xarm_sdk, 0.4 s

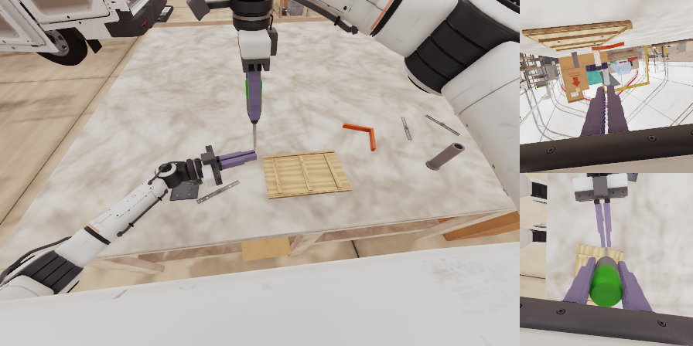R 521 -32 296, 0 1 -100, 100 3 0, 38. L 518 -22 121, 27 -96 -8, 96 27 0, 5. Base. Camera 142 -8 563, 56 -6 -82, -11 -99 0
right.set_servo_cartesian([520.8, -31.9, 296.1, 180.0, -0.6, 91.9])
right.set_gripper_position(251)
left.set_servo_cartesian([518.1, -21.8, 120.9, 178.8, 85.7, 104.3])
left.set_gripper_position(34)
base.move(0.0, 0.0, 0.0)

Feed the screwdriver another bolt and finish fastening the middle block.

right.set_servo_cartesian([520.5, -31.9, 297.3, 180.0, -0.6, 91.9])
right.set_gripper_position(185)
left.set_servo_cartesian([518.0, -22.2, 120.9, 178.0, 85.6, 103.4])
left.set_gripper_position(61)
